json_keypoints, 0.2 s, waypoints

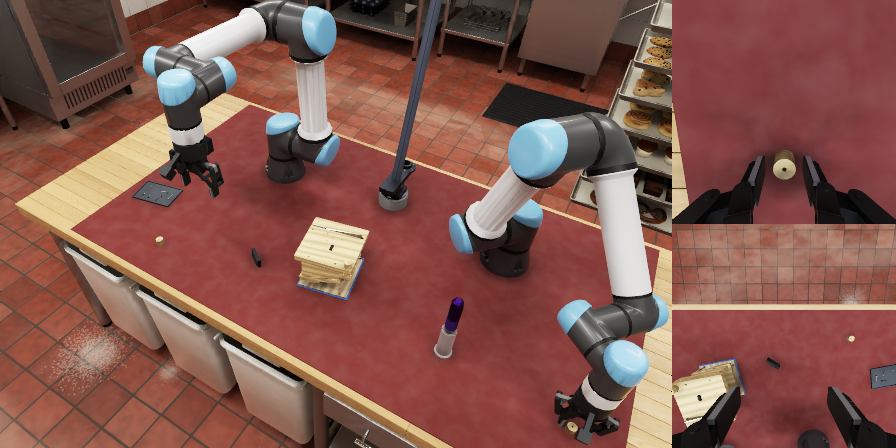R 590 -279 360, -1 0 -100, 0 -100 0, 85. L 508 719 33, 0 0 -100, 0 -100 0, 40. Camera 1221 484 1143, -62 -36 -70, -52 86 2
{"right": {"points": [591.0, -279.3, 479.7, 590.0, -226.7, 359.7, 590.0, -332.0, 359.8]}, "left": {"points": [507.6, 718.9, 152.6, 508.2, 689.1, 32.5, 508.2, 749.5, 32.7]}}

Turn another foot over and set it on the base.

{"right": {"points": [591.0, -279.4, 479.8, 590.0, -226.9, 359.8, 590.0, -332.1, 359.8]}, "left": {"points": [507.6, 718.9, 152.6, 508.2, 703.9, 32.6, 508.2, 734.7, 32.7]}}
